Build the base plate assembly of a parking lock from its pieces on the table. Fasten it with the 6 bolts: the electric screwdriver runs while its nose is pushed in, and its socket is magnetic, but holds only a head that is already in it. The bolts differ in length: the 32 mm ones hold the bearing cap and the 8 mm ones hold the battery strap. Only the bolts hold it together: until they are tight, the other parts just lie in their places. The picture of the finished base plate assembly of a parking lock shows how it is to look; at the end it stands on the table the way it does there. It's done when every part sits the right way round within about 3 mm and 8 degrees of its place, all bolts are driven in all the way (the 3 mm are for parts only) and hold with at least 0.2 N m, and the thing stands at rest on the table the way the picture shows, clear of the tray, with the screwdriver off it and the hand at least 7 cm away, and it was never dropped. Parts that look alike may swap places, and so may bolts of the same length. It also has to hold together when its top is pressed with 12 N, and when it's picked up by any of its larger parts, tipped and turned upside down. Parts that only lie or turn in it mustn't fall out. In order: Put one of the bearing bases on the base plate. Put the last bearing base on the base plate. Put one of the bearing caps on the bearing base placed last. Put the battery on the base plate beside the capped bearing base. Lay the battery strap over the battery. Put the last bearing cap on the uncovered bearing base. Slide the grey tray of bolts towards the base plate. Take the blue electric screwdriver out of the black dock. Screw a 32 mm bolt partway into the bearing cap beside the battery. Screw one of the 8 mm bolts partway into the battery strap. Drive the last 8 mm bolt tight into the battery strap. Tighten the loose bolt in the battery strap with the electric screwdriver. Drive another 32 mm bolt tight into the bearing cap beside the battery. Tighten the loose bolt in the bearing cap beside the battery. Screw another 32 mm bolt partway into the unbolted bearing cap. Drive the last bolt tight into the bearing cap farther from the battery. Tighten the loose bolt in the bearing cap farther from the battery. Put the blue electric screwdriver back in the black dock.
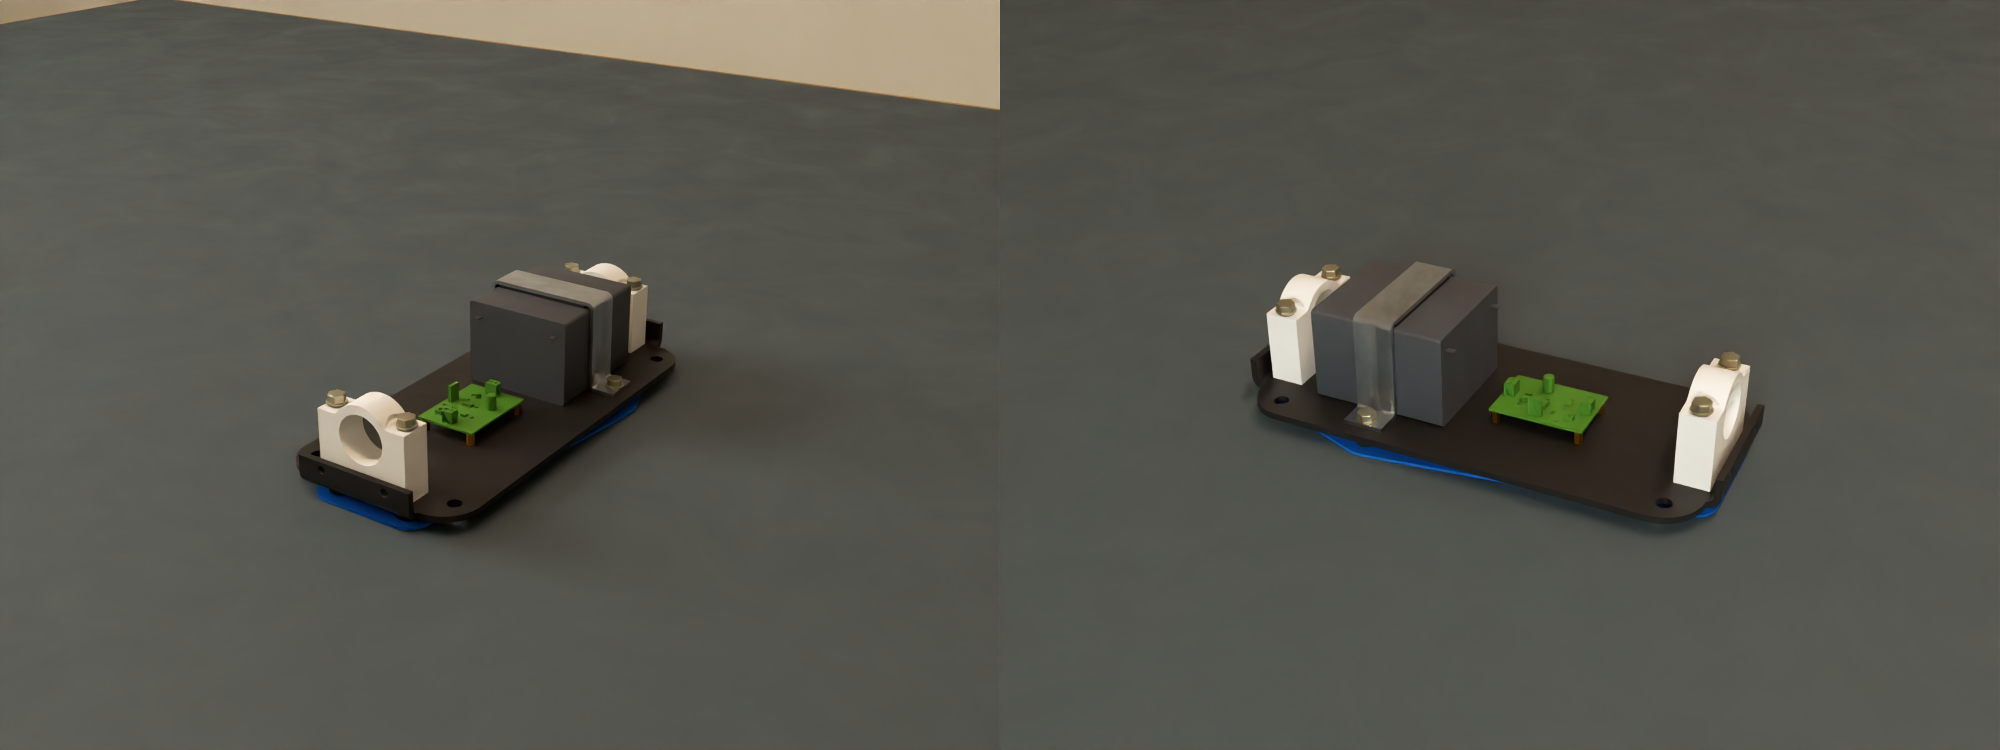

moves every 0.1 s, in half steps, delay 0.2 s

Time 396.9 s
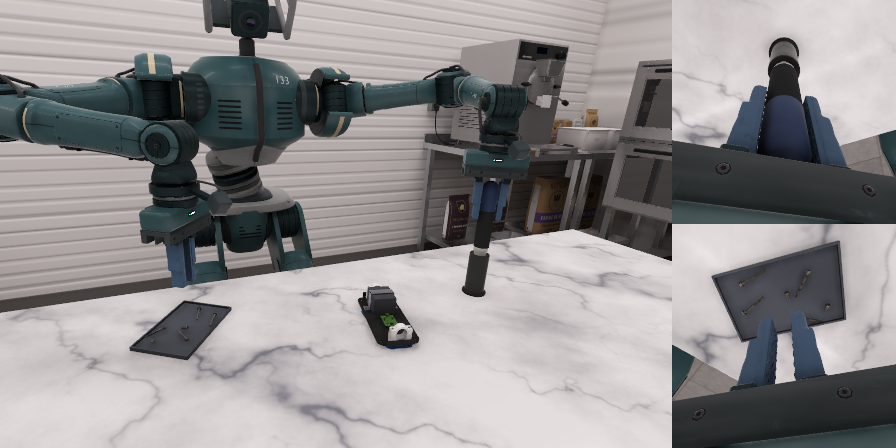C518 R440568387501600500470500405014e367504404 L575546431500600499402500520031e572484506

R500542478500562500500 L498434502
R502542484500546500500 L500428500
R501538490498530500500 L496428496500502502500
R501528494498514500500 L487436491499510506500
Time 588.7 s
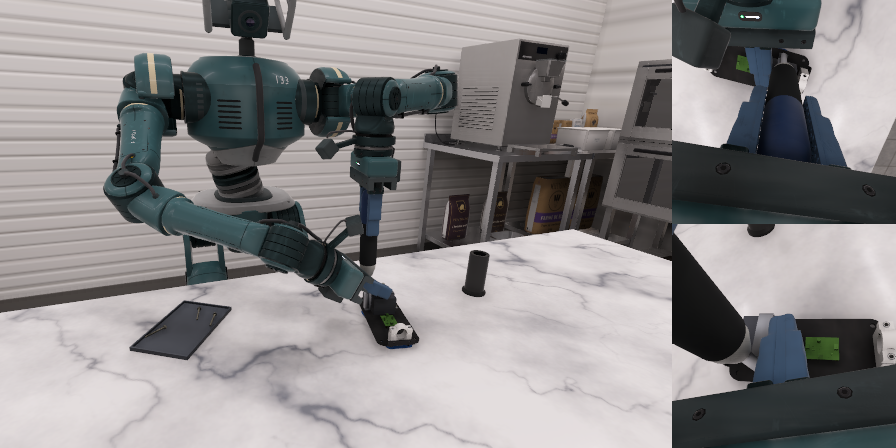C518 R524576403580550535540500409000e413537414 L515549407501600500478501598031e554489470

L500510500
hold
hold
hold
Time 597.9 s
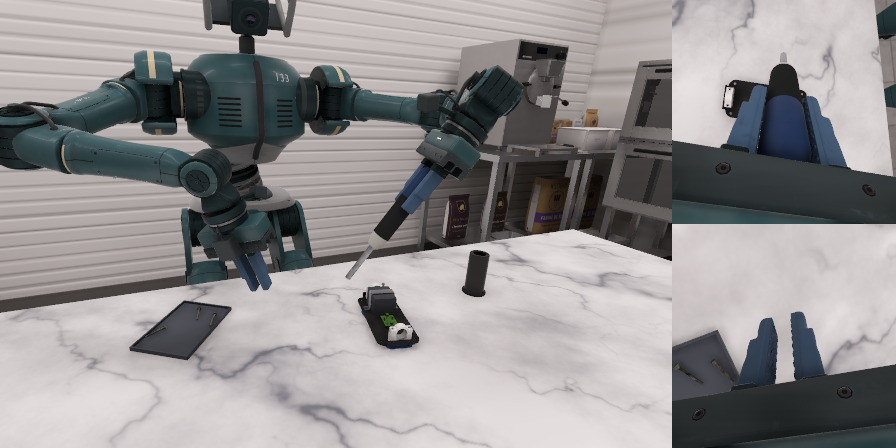C518 R463574400526596512596476483014e374512403 L528536400440580496489496599031e559502476

R410514495481458528500 L502498500500500502500
R430520495486466523500
R454522497490478515500
R478522500495490508500
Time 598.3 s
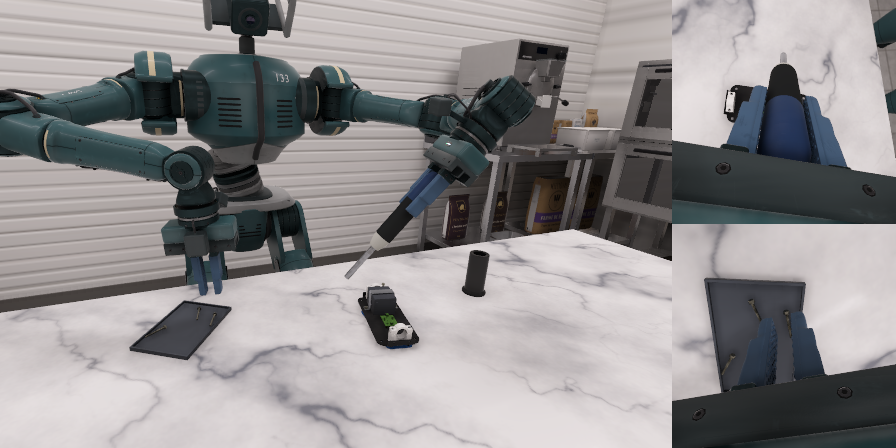C518 R445577399506600503599494513014e369509404 L529536399438578496489497599031e558502476

R492518501500496504500
R500508500
hold
hold
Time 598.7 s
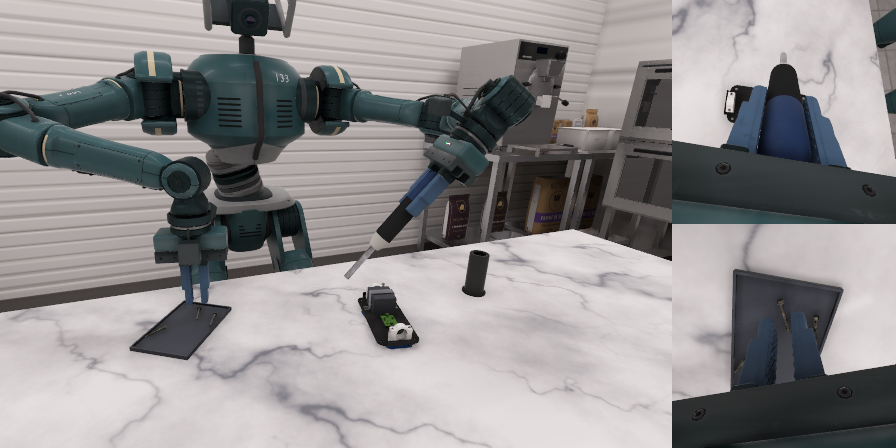C518 R441581399500600500598500522014e368509405 L529536399438578496489497599031e558502476

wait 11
R500502500
R500506500
R498512500
R498520502
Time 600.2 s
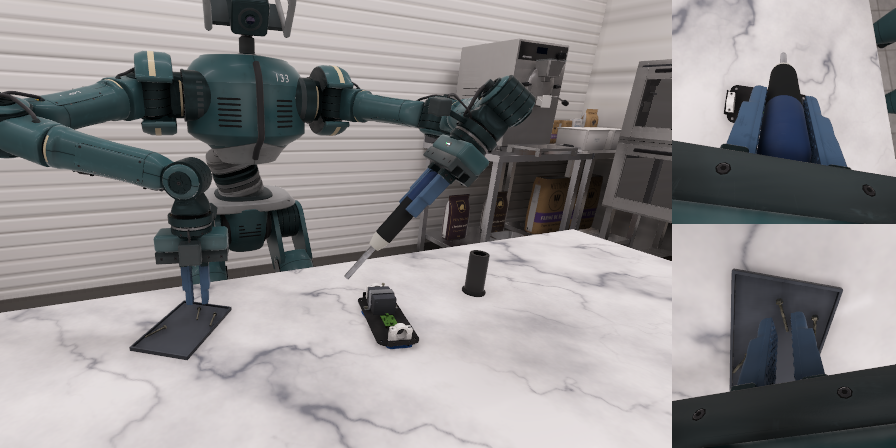C518 R441582399500600500598500521014e368510405 L529536399438578496489497599031e558502476

R500522502
R500520500
R500514500
R500508500
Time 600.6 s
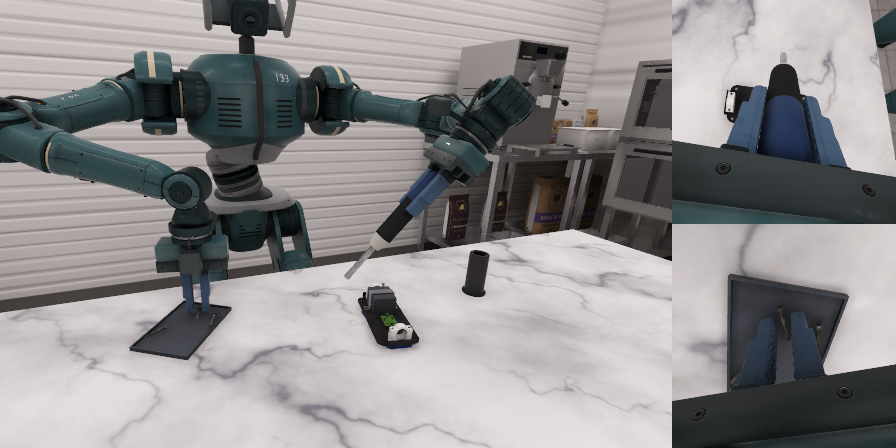C518 R441586399500600500598500521014e368512405 L529536399438578496489497599031e558502476

R500504500
hold
hold
R500500500500500500486
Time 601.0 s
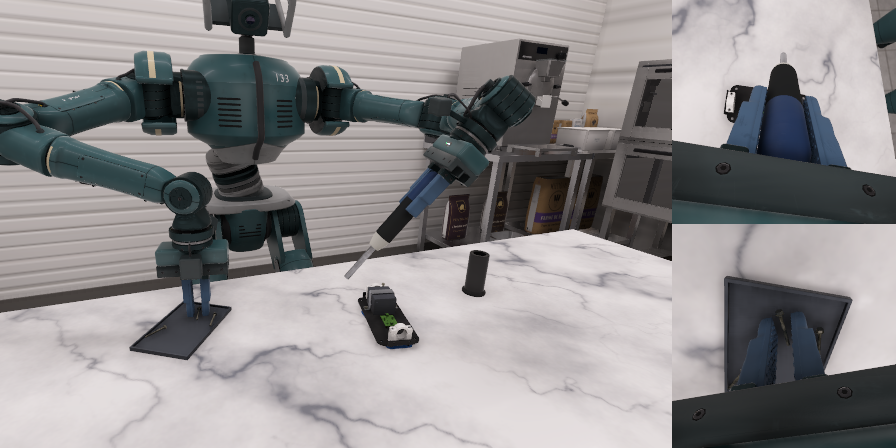C518 R441587399500600500598500521014e368512405 L529536399438578496489497599031e558502476

hold
hold
hold
hold
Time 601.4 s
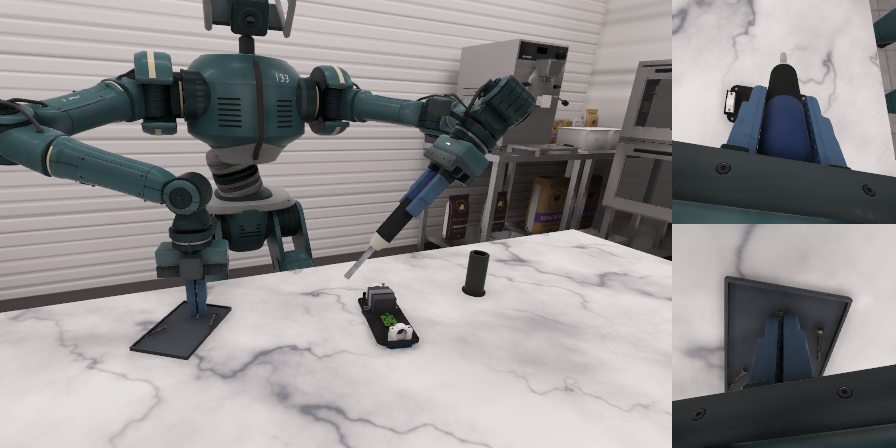C518 R441587399500600500598500521002e368512405 L529536399438578496489497599031e558502476

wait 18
R500494502
R500486502500500498500
R506474501500504496500
R512466499501512494500
R528466499503526488500
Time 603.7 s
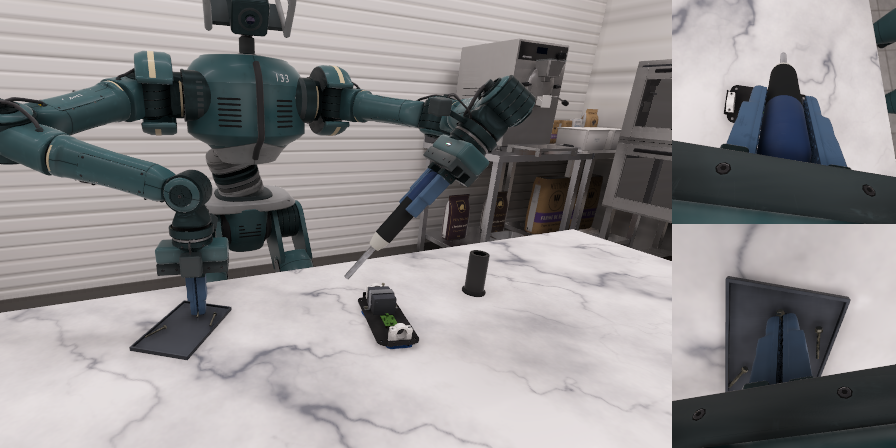C518 R441585399501600500598499521001e368511405 L529536399438578496489497599031e558502476

R542472498506540482500
R557478498508550477500
R565482497511558471500e506508499
R569484497515560469500
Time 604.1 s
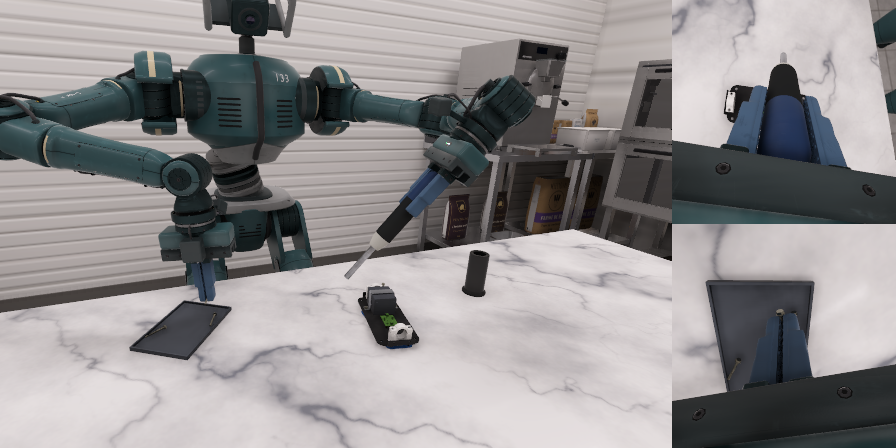C518 R447579399509600502600491502001e368511405 L529536399438578496489497599031e558502476

R569484497519558470500
R569482497523558472500
R567482497525558472500
R567482497527556473500
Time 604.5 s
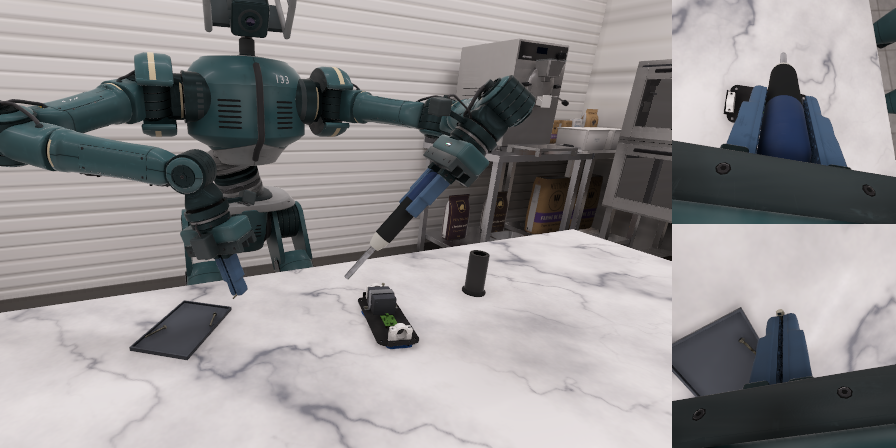C518 R463575398535594504583471452001e371515405 L529536399438578496489497599031e558503476

R565480497531554471500
R565480497535552471500
R565482497537550474500
R565484497539546474500
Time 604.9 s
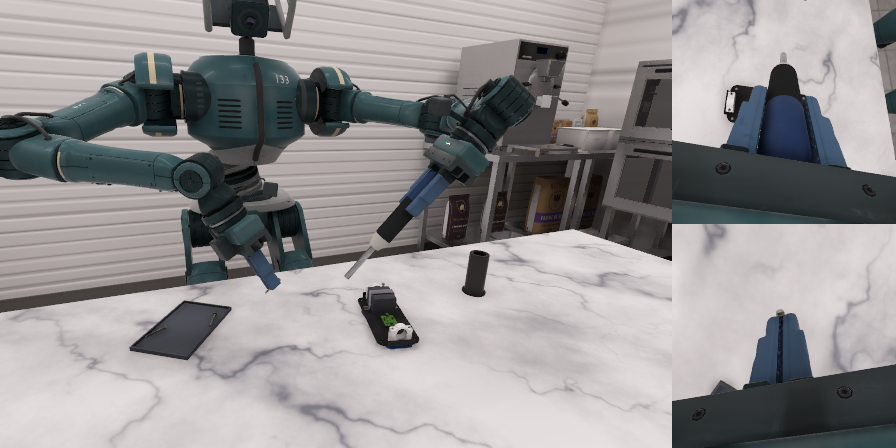C518 R478570397556583505548473416001e374520406 L529536399438578496489497599031e558503476

R561486498537540476500
R552496499528530481500
R544504500519522488500
R536512502511512493500
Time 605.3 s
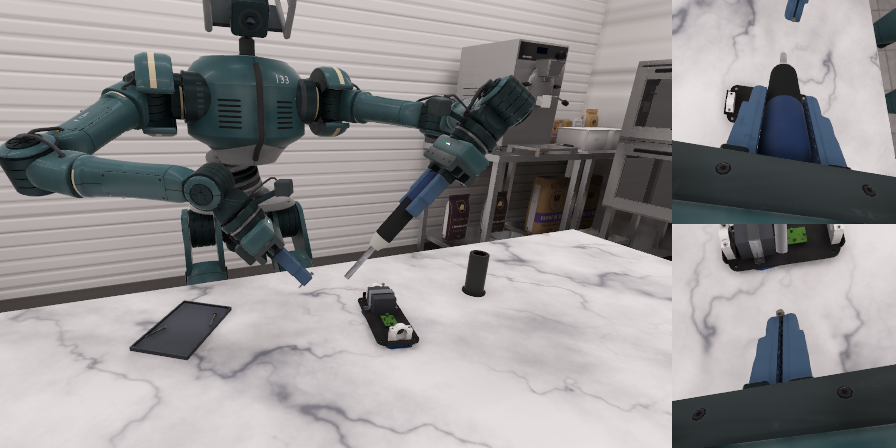C518 R492567397572569506514494401001e379527407 L529536399438578496489497599031e558503476

R526516501
R516514500
R510510501
hold
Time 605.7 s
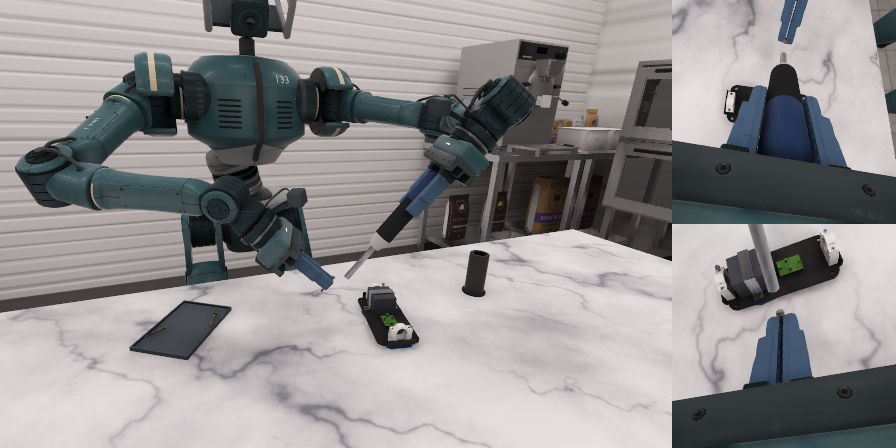C518 R499570397575565505507500400001e384530407 L529536399438578496489497599031e558503476

hold
R500500502
hold
hold
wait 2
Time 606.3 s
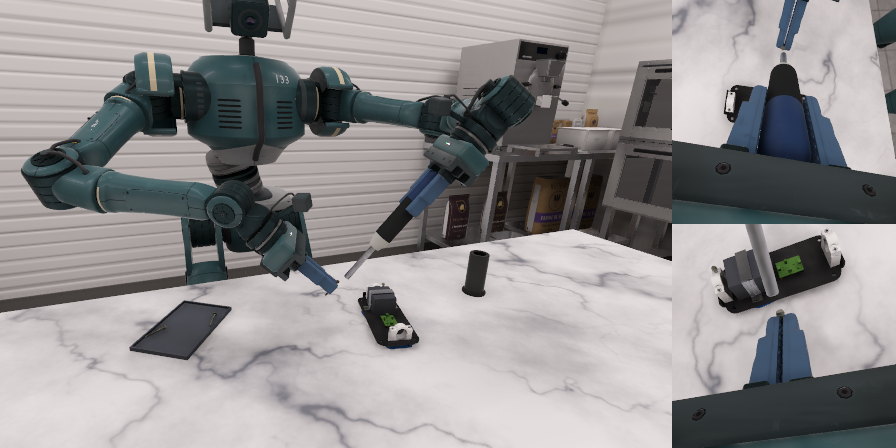C518 R500571397575566505507500400001e385530408 L529536399438578496489497599031e558503476

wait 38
L496498500
L490498497
L484498496
L486500499
R500498500 L492504499
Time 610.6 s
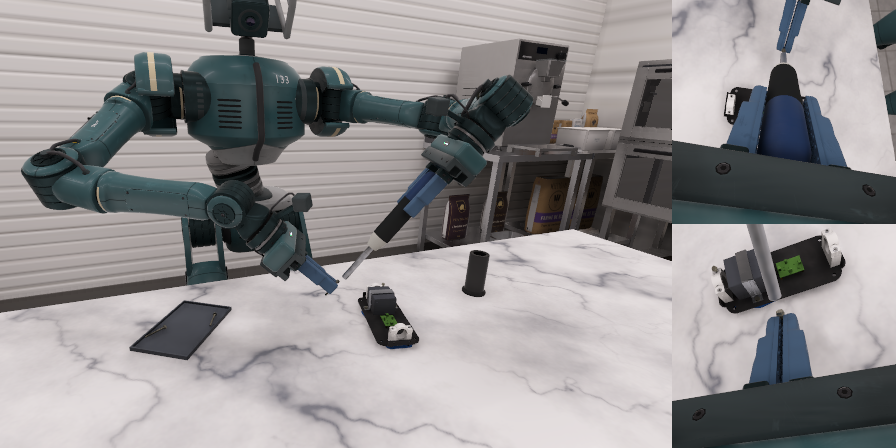C518 R500571397575566505507500400001e385530408 L527536399438578496489497599031e558503476

L496504500
L498502500
L498500500
hold
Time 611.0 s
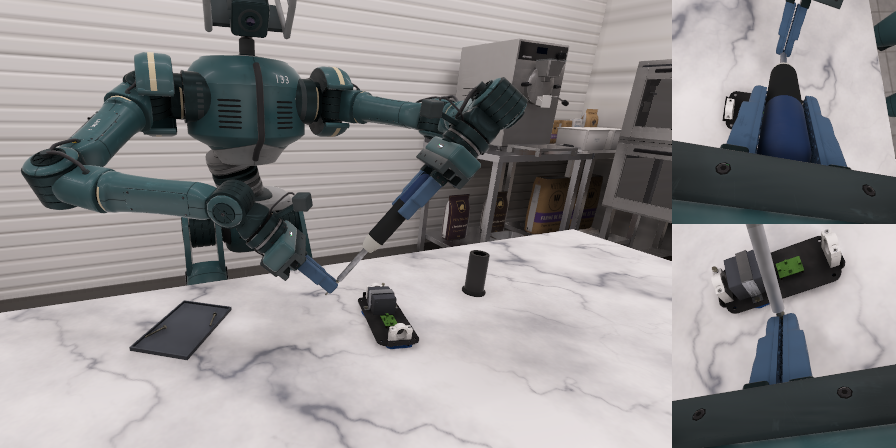C518 R500571397575566505507500400001e385530408 L526537399438578496489497599031e558503475

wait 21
L498500500
L498500500508492501500
L498500500532460503500
R500498500 L498500502556430506500
L498500502564416506500
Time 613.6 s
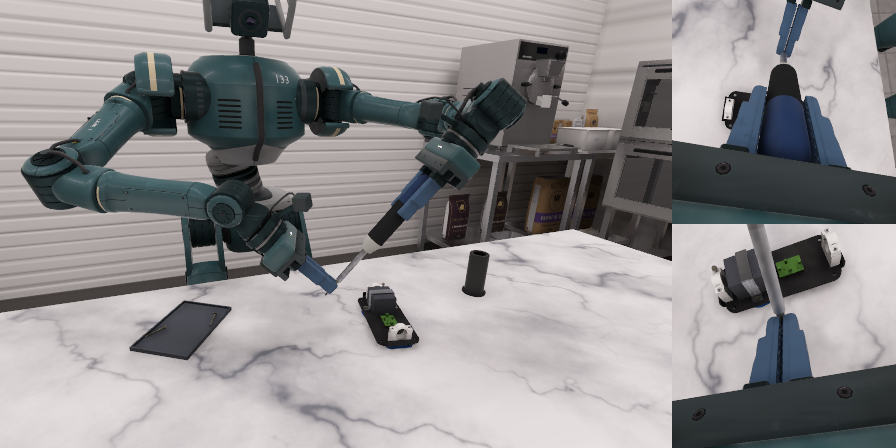C518 R500571397575566505507500400001e385530408 L525537398438578496482491598031e558503475

L498500500566414507500
L500498500568414507500
L500498500562422506500
L500498500536456504500
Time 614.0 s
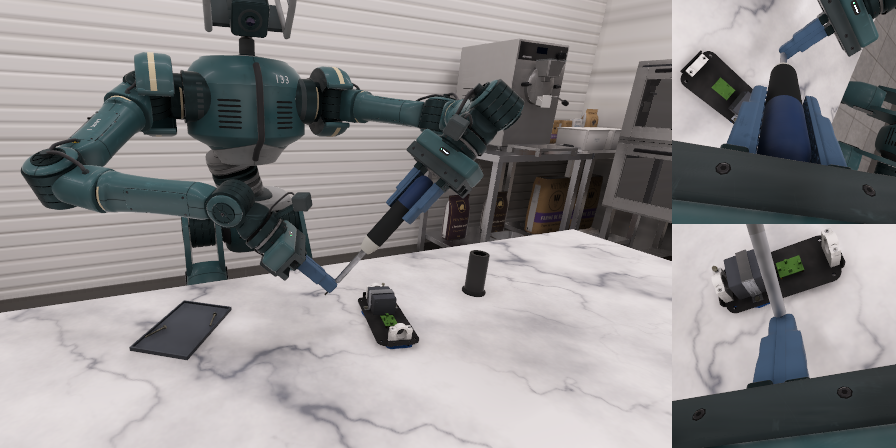C518 R500571397575566505507500400000e385530408 L525538399438578495437454563031e559502476

L500498500512488501500
hold
L500498502502500502500
hold
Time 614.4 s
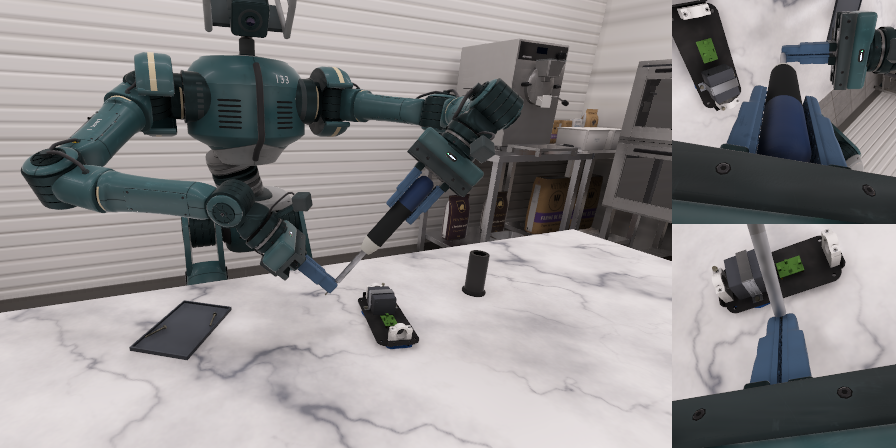C518 R500571397575566505507500400001e385530408 L525538398439579495422441521031e559500476

hold
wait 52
L498498502
R500502500500500500514 L498500502
R500502500500500500510
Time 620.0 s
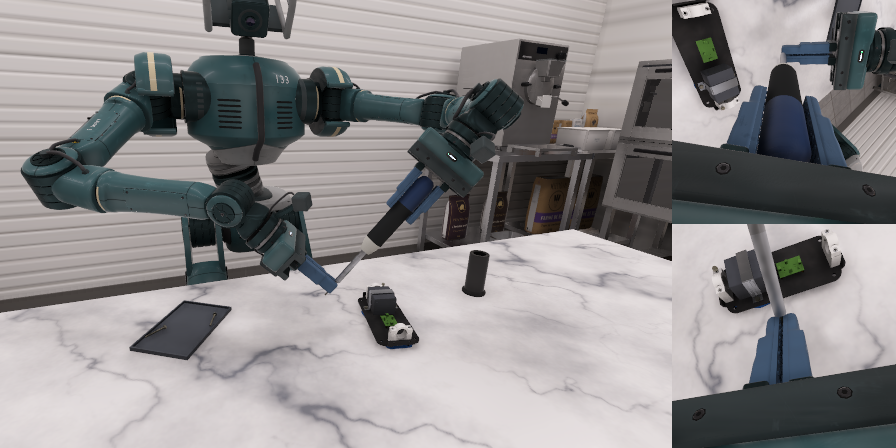C518 R500571397575566505507500400001e385530408 L525538398439579494422441521031e559500476

hold
hold
R498498500 L500496500
R492490501 L502494500498500500500
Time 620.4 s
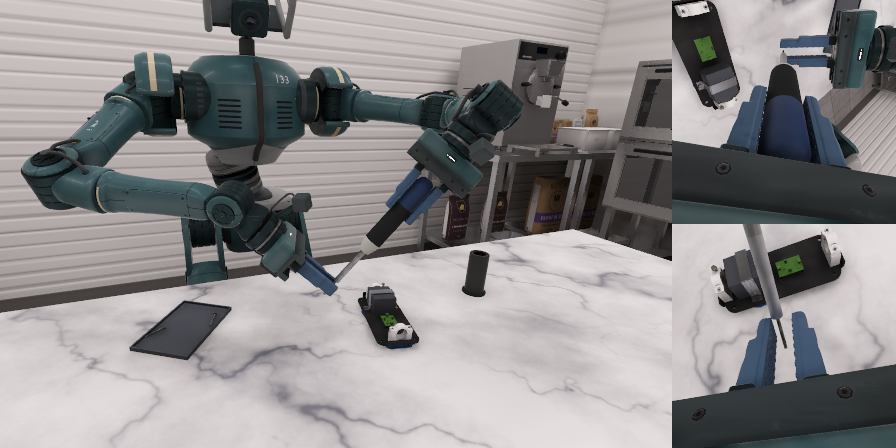C518 R500571397575566505507500400015e385530408 L525538398438579495422440521031e559501476

R484484500 L504490502498500498500
R478482498 L505480509501500492500
R480484498 L500472518502500482500
R490490499 L489466533501500466500e516452522
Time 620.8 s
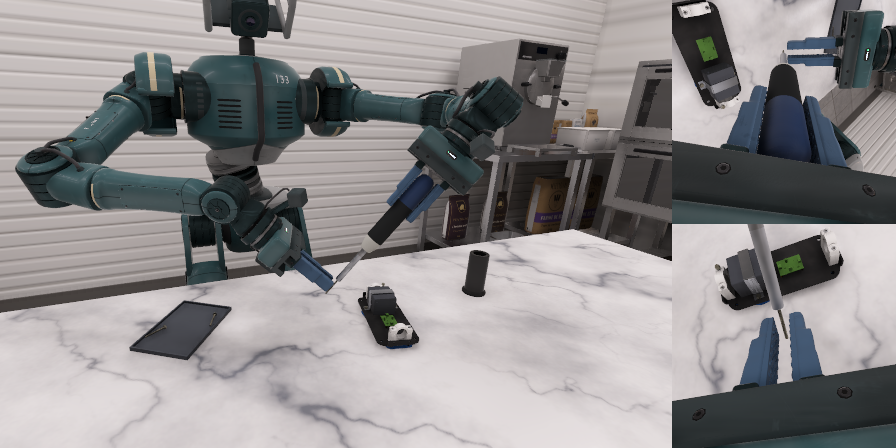C518 R497568397575566505507500400011e382529407 L525536399441580495421443521031e559499477

R500496502500498500500 L479466546503500452500
R513498507500490500500 L470472555504500444500
R529498513500480502500 L470486557506500442500
R552490519500466502500 L475498546505500452500
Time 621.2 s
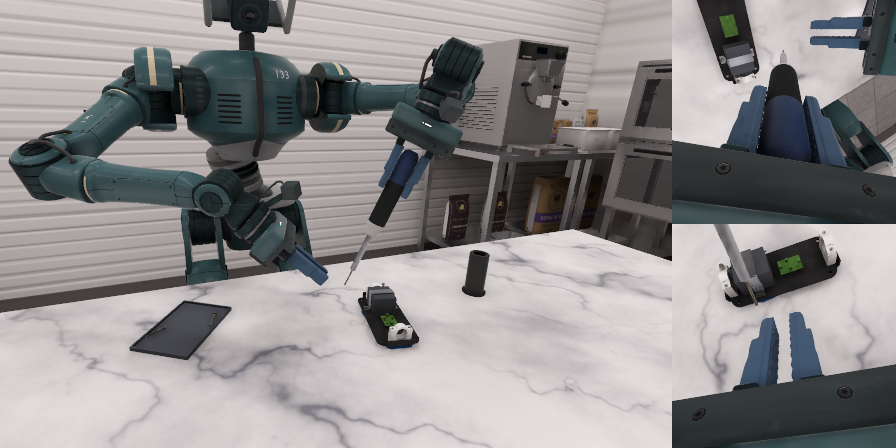C518 R496567397575566506509500400011e381527408 L522530407467594496407468520031e562490480

R571492529500452500500e595506494 L483510532503500468500e487474493
R583500535500446498500 L492514517504500484500
R581508536500446496488 L497510508503500494500
R565518531500456496500 L498502502
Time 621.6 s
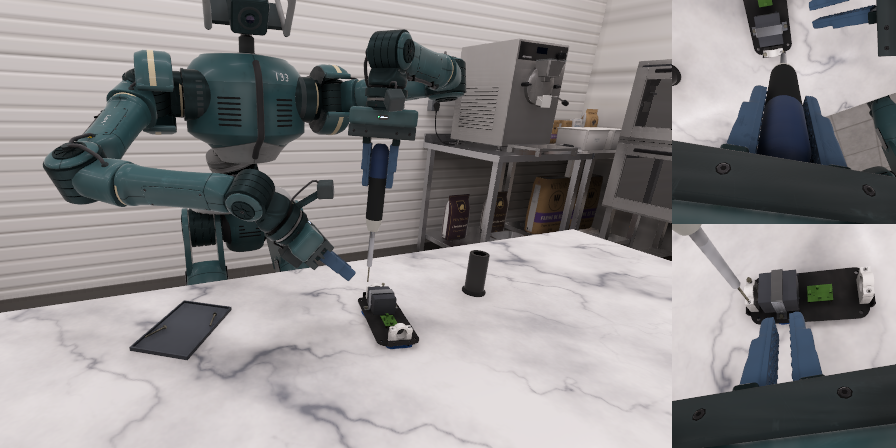C518 R511566403568566532542500409011e402528407 L518531416499600499402500519031e560481480

R546528523500472496500
R527532515500486498500
R513532507
R506524505
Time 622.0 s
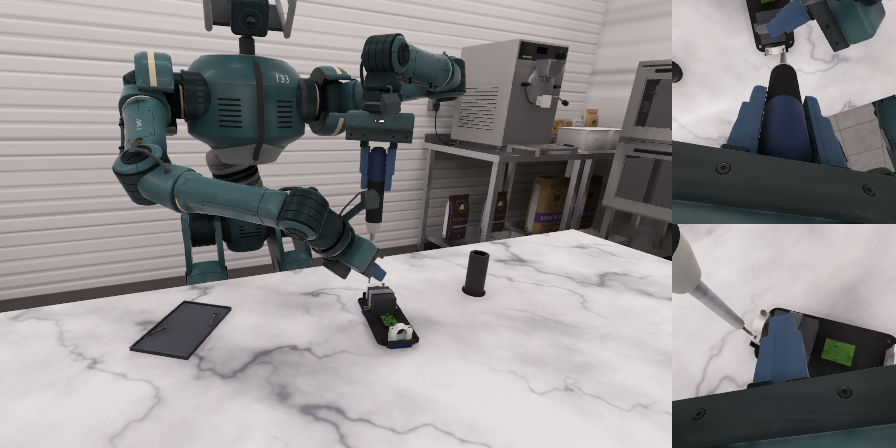C518 R522571408560564548563500422000e421529413 L517532416500600499402500520031e560481479

R504516502
R502508500
hold
hold
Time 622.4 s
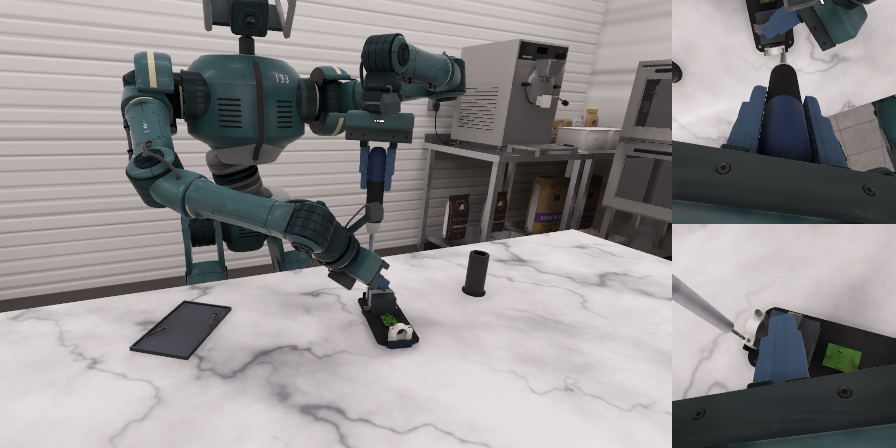C518 R523575409560564548563500422000e423530414 L517532416500600499402500520031e560481479

hold
hold
hold
hold
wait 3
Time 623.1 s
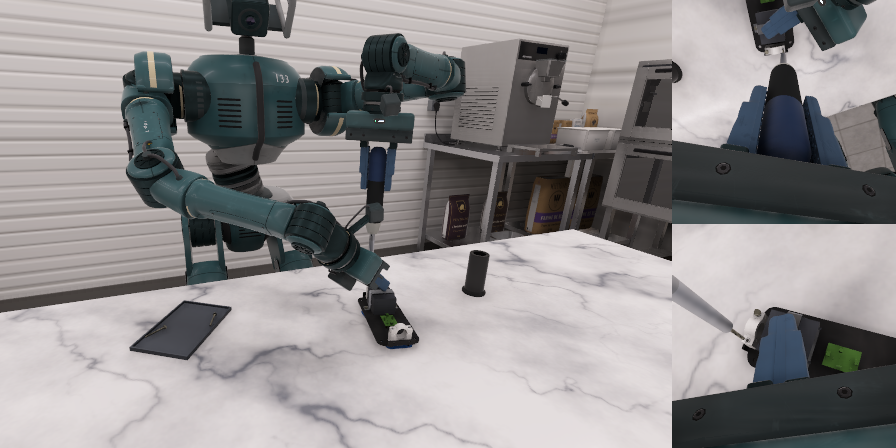C518 R523575409560564548563500422000e423530414 L517532416500600499402500520031e560481479

hold
hold
hold
hold
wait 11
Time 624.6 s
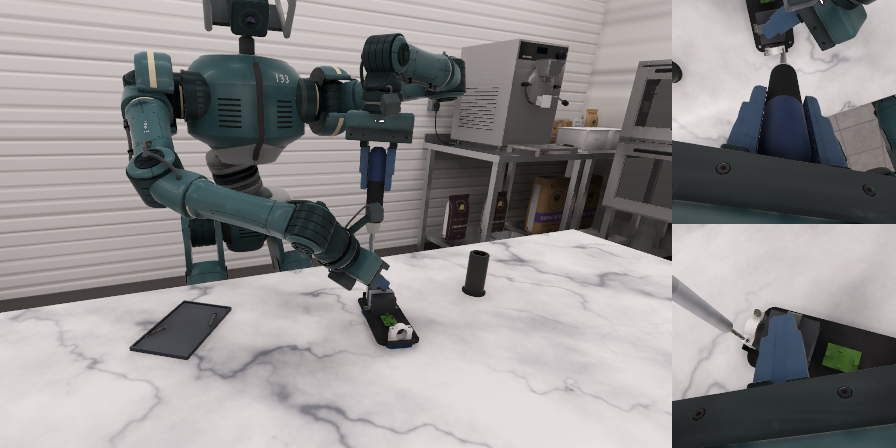C518 R523575409560564548562500422000e423530414 L517532416500600499402500520031e560481479

hold
hold
hold
hold
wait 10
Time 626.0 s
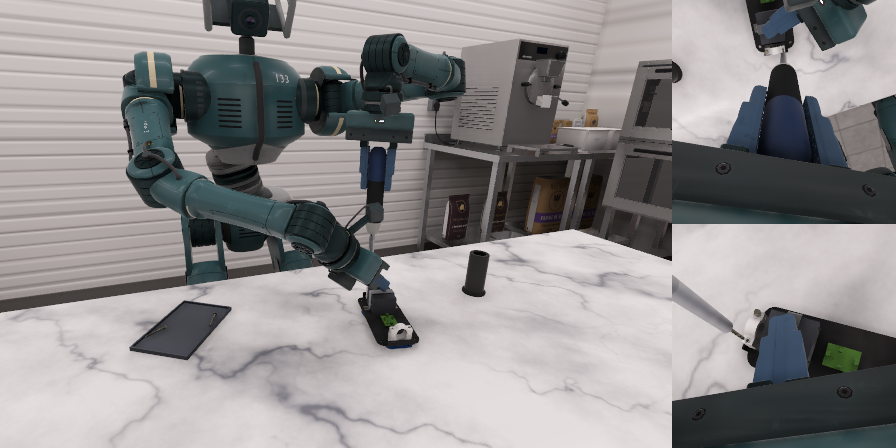C518 R523575409560564548562500422000e423530414 L517532416500600499402500520031e560481479

hold
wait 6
L500500500
L500504498
L500504498
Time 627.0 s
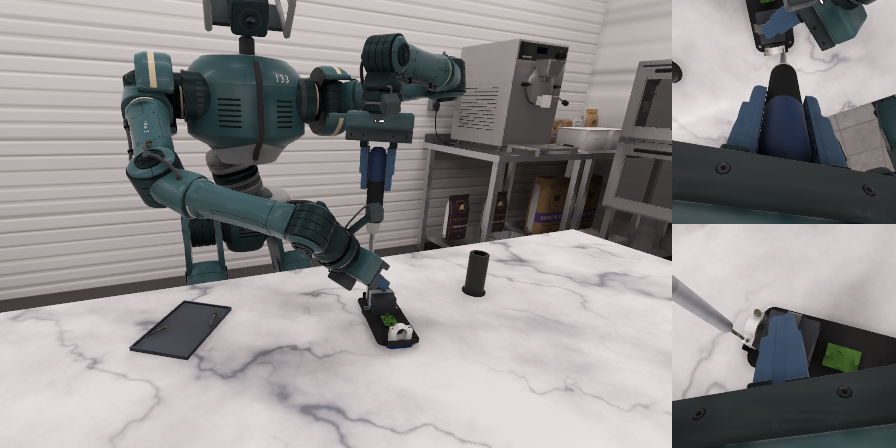C518 R523575409560564548562500422000e423530414 L517532416500600499402500520031e560482479

L500504500
L500504500
L500504500
L500502500
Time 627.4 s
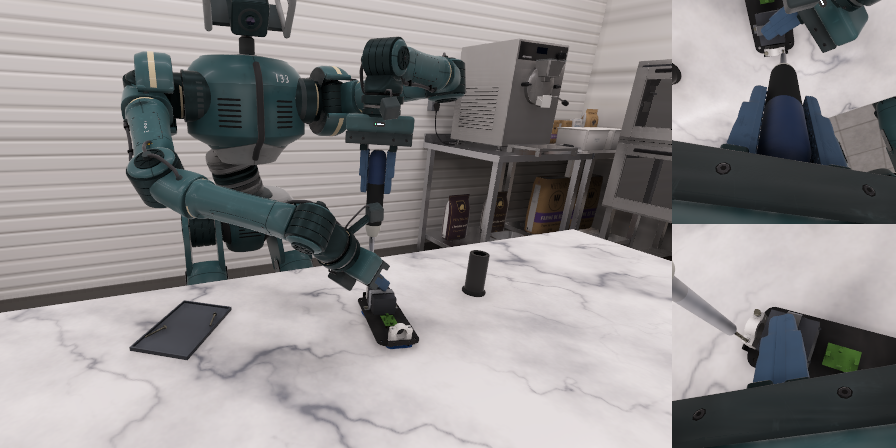C518 R523575409560564548562500422000e423530414 L517533416500600499402500520031e560482479

L500502500
L500504500
L500506500
L500504500
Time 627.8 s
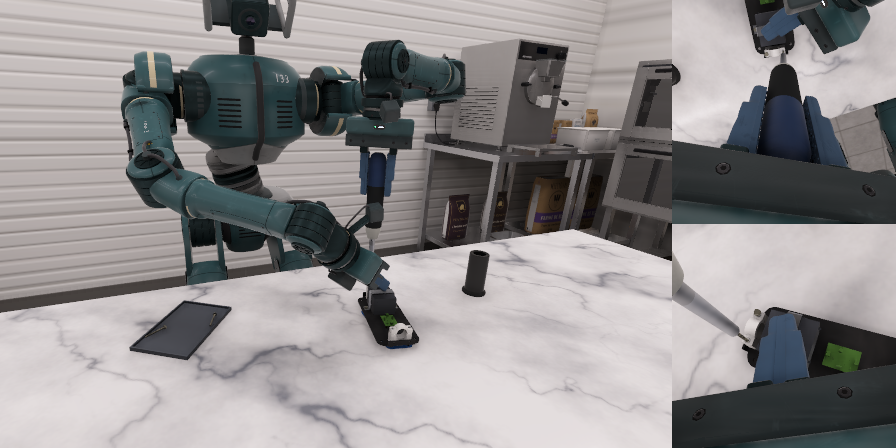C518 R523575409560564548562500422000e423530414 L517535416500600499402500520031e560483479

L500504500
L500506500
L500506500
L500506502
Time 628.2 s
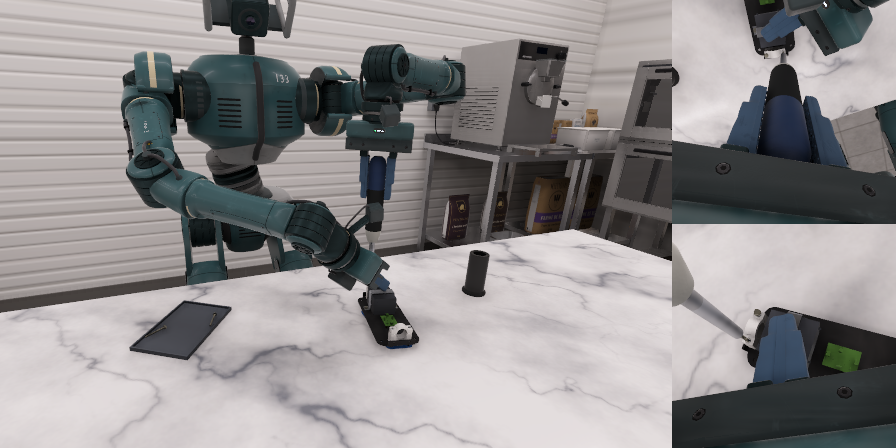C518 R523575409560564548562500422000e423530414 L517536416500600499402500520031e560483479

L500508502
L500508500
L500506500
L498504500
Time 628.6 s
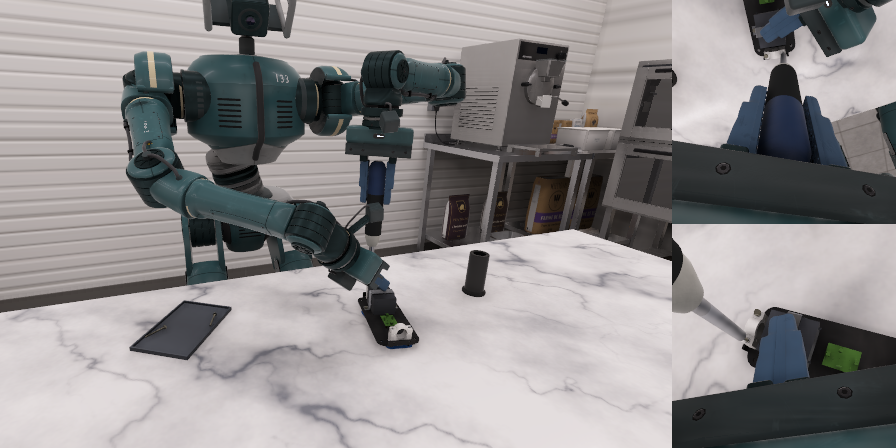C518 R523575409560564548562500422000e423530414 L518539416500600499402500520031e560485479

L498504500
L500504500
L500504500
L500502500
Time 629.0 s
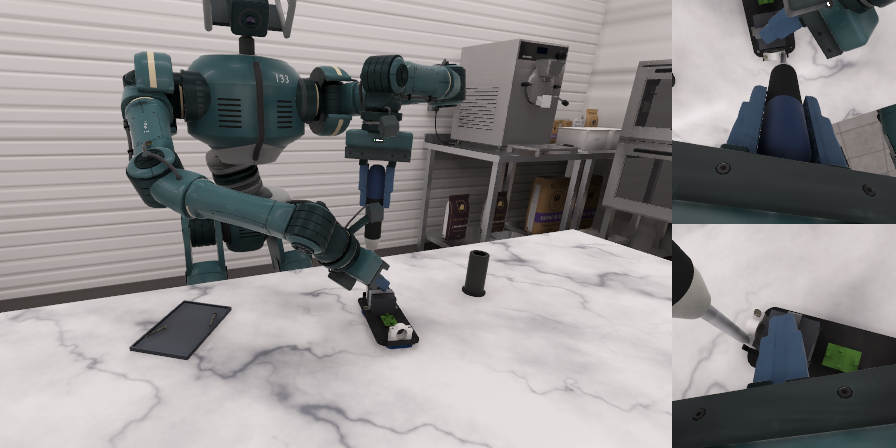C518 R523575409560564548562500422000e423530414 L517540416500600499402500520031e560485479

L500498500
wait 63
L500502500
L500508500
L500514500
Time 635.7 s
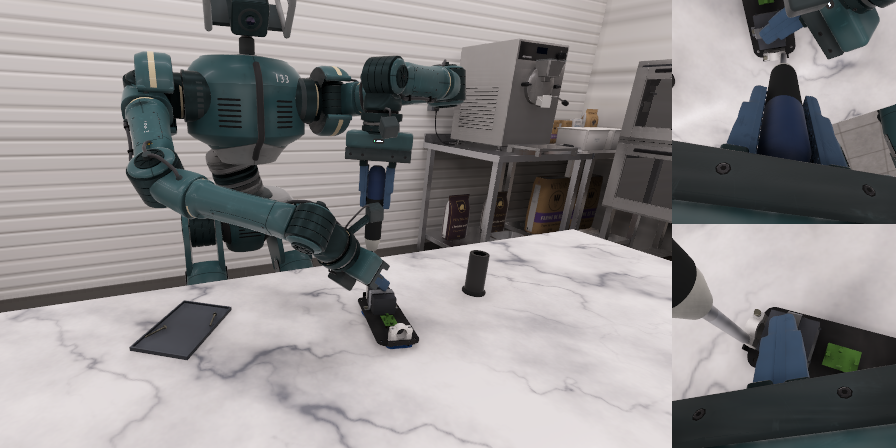C518 R523575409560564548562500422000e423530414 L517540416500600499402500520031e560485479

hold
L500510500
L500510500
L500512500
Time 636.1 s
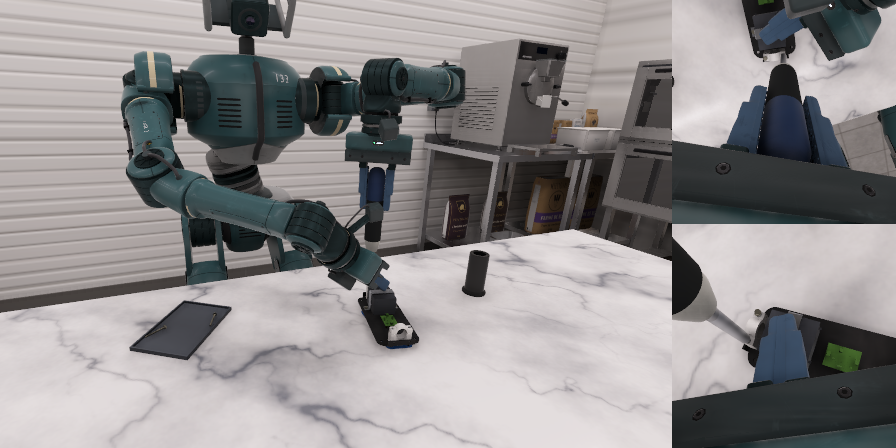C518 R523575409560564548562499422000e423530414 L517541416500600499402500520031e560486479

hold
hold
L500512500
hold
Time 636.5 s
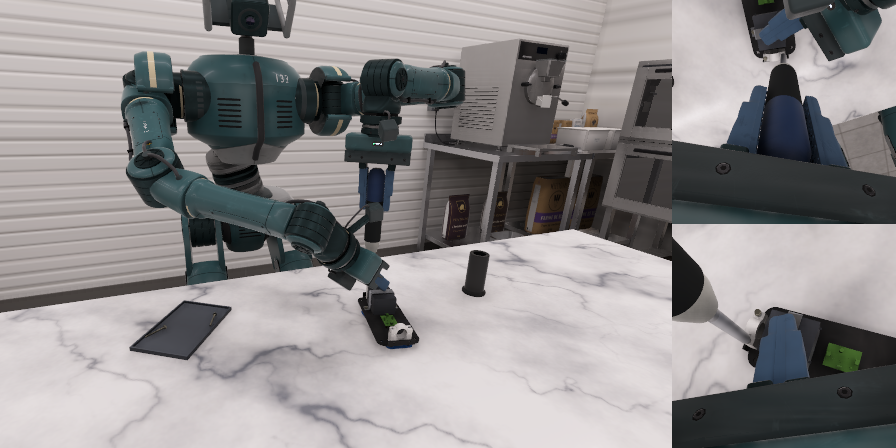C518 R523575409560564548562499422000e423530414 L517541416500600499402500520031e560486479

hold
L502512500
hold
L500514500
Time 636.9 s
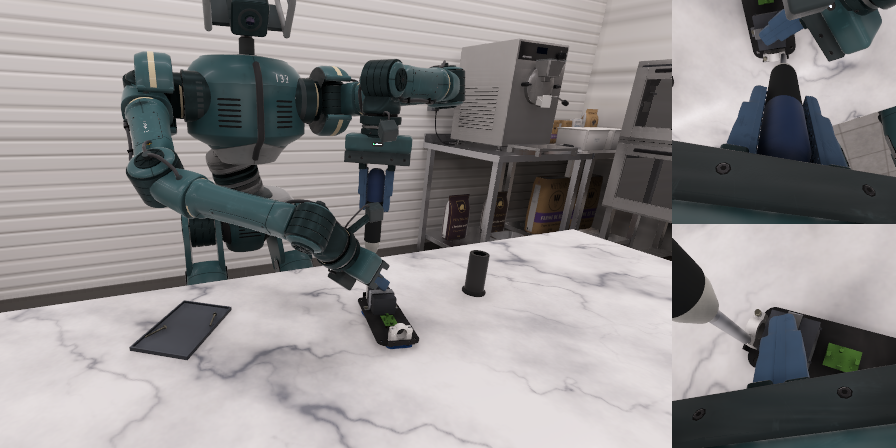C518 R523575409560564548563499422000e423530414 L517541416500600499402500520031e560486479

hold
L500512500
hold
hold
